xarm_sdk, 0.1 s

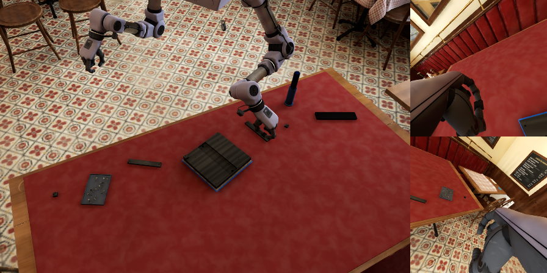R 441 -290 273, 1 -1 -100, 100 0 1, 16, tips 15 25 108, 23 68 109, 5 43 74, -11 40 66, -27 37 60. L 268 496 152, -1 1 -100, 3 -100 -1, 5, tips 15 -32 108, 22 -59 109, 5 -45 62, -12 -43 56, -28 -40 51. Base. Camera 1136 773 1205, -53 -35 -77, -56 83 0
right.set_servo_cartesian([440.9, -289.8, 273.2, 179.7, 0.4, 90.1])
right.set_gripper_position(141)
right.move_thumb(15.5, 24.8, 108.3)
right.move_index(22.8, 67.9, 109.4)
right.move_middle(5.0, 43.4, 74.2)
right.move_ring(-11.3, 40.2, 66.1)
right.move_little(-27.0, 37.5, 59.7)
left.set_servo_cartesian([268.0, 496.3, 152.5, -179.2, 0.3, 1.6])
left.set_gripper_position(42)
left.move_thumb(14.9, -32.0, 108.0)
left.move_index(21.9, -58.8, 109.4)
left.move_middle(5.0, -44.8, 62.4)
left.move_ring(-11.8, -42.8, 55.7)
left.move_little(-27.7, -39.9, 50.8)
base.move(0.0, 0.0, 0.0)

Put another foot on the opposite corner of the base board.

right.move_thumb(15.5, 24.1, 108.4)
right.move_index(23.1, 68.4, 109.4)
right.move_middle(5.0, 43.4, 74.3)
right.move_ring(-11.4, 40.1, 66.2)
right.move_little(-27.2, 37.1, 59.4)
left.set_servo_cartesian([269.9, 495.2, 148.5, -179.2, 0.3, 1.6])
left.set_gripper_position(0)
left.move_thumb(17.2, -44.7, 102.5)
left.move_index(21.0, -46.1, 101.9)
left.move_middle(5.0, -44.8, 62.3)
left.move_ring(-11.7, -42.8, 55.6)
left.move_little(-27.5, -40.0, 50.7)
base.move(-0.2, 0.0, 0.0)
